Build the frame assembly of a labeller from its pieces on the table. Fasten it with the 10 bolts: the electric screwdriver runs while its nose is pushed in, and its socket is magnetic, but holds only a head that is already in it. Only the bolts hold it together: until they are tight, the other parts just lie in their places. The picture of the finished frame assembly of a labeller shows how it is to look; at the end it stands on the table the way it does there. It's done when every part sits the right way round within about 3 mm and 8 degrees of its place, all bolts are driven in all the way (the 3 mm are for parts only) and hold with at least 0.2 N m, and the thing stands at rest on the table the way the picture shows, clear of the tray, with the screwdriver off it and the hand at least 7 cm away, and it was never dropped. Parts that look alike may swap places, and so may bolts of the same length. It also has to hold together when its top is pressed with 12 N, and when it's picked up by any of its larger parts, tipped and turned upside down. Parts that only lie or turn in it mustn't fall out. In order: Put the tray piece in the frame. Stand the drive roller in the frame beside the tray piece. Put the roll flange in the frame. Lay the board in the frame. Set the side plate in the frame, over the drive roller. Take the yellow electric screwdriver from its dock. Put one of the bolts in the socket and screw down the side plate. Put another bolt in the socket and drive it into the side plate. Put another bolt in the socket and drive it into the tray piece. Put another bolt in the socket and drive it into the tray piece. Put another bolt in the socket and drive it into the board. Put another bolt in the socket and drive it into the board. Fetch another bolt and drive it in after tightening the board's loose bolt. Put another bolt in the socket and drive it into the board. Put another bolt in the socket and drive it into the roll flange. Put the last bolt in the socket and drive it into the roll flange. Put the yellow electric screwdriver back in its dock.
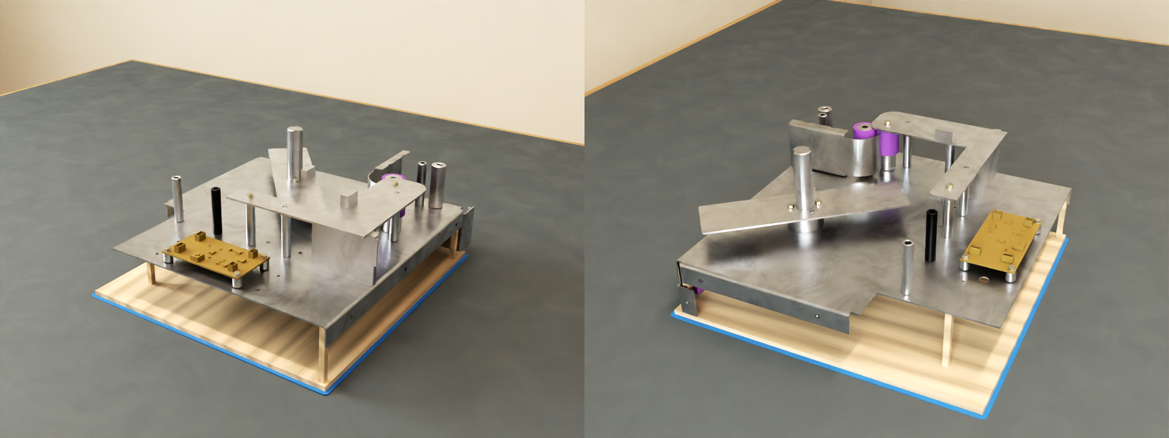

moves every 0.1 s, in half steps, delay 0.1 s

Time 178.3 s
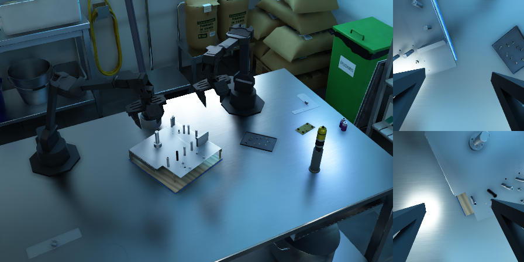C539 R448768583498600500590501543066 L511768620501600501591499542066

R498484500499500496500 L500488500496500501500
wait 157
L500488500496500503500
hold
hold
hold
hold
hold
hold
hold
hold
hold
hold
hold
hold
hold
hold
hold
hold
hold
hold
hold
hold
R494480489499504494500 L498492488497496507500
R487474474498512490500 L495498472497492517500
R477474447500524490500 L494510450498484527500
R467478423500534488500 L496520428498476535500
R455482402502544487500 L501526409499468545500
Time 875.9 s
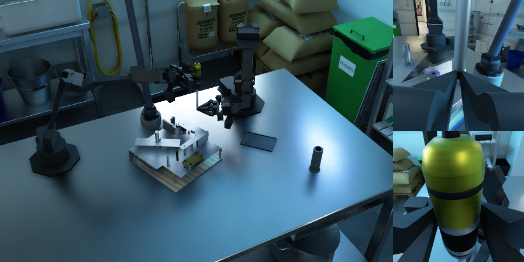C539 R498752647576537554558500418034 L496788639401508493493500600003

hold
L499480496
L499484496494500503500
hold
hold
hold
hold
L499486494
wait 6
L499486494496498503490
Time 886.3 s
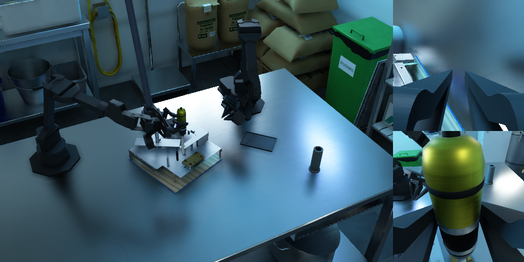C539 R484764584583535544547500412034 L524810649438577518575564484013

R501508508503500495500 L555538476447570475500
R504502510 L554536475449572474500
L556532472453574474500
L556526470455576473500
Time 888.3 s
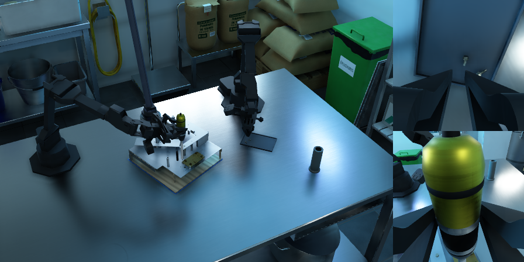C539 R484769585583534545548501412034 L550823638493600500484499401013

L504492485493510497500
L502490489
L501490492496500501500
hold
hold
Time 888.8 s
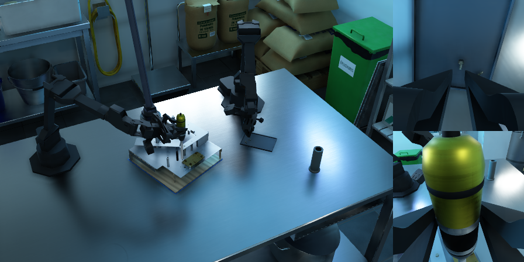C539 R484769585583534545548501412034 L551824637494600499480498402013

hold
hold
hold
hold
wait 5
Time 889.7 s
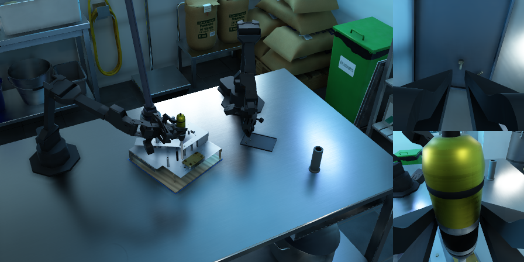C539 R484769585583534545548501412034 L551823637494600499480498402013

hold
hold
hold
hold
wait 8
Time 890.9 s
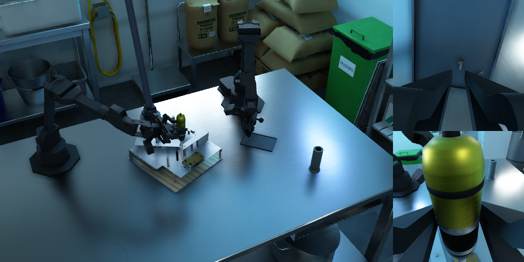C539 R484769585583534545548501412034 L551823637494600499480498402013

hold
hold
hold
hold
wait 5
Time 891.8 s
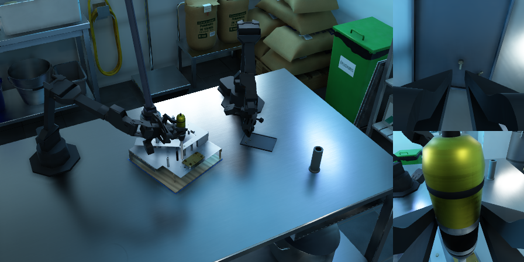C539 R484769585582534545547501412034 L551823637494600499480498402013

hold
hold
hold
hold
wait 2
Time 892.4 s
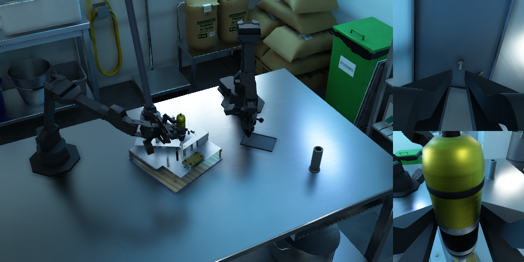C539 R484769585582534545547501412034 L551823637494600499480498402013

hold
hold
hold
hold
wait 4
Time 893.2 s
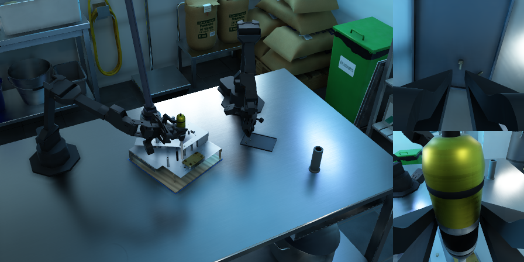C539 R484769585582534545547501412034 L551823637494600499480498402013

hold
hold
hold
hold
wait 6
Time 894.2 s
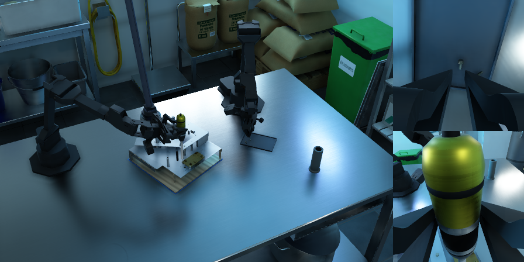C539 R484769585582534545547501412034 L551823637494600499480498402013

hold
hold
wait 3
L501492492496500501487
L501498494
